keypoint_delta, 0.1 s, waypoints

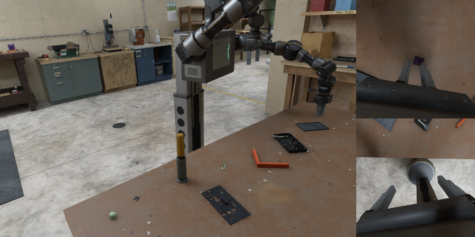R 410 242 1361, 0 100 0, -62 0 -78, 110. L 883 603 1423, 0 100 0, 92 0 39, 26. Base. Camera 624, -2 39 92, 100 5 0

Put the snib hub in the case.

R500500500 L500506500500500500500500500 B500500500
